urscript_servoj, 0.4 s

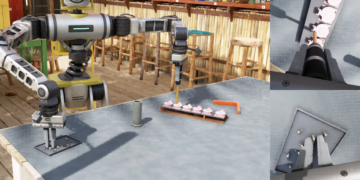R joints 83 34 -111 72 -88 65 63, 519 -225 17, 0 0 -100, -42 -91 0, 10. L joints 87 95 -90 120 -91 88 -110, 313 418 169, 0 0 -100, 70 -71 0, 30. Torso joints 394. Base. Camera 1734 -404 589, -88 37 -29, 38 92 2
servoj([1.4494, 0.5931, -1.9379, 1.2631, -1.5333, 1.1265, 1.1078]) # right
rq_move(232) # right
servoj([1.5264, 1.6603, -1.5636, 2.0945, -1.5890, 1.5374, -1.9279]) # left
rq_move(185) # left
set_torso([0.394])
set_base([0.000, 0.000, 0.0000])

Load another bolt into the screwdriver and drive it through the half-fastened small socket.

servoj([1.4442, 0.5892, -1.9389, 1.2608, -1.5358, 1.1222, 1.1105]) # right
rq_move(255) # right
servoj([1.5209, 1.6645, -1.5669, 2.0978, -1.5934, 1.5286, -1.9283]) # left
rq_move(255) # left
set_base([0.000, 0.000, -0.0003])
